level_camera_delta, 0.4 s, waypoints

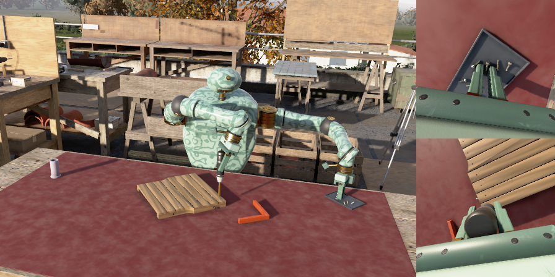R 69 649 1499, -36 93 -11, -29 0 96, 32. L 621 810 1579, -1 100 0, 59 0 81, 10. Base. Camera 826, 1 33 94, 100 -3 0

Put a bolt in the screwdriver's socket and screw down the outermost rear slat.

R501508501500500500468 L500502501500500500496
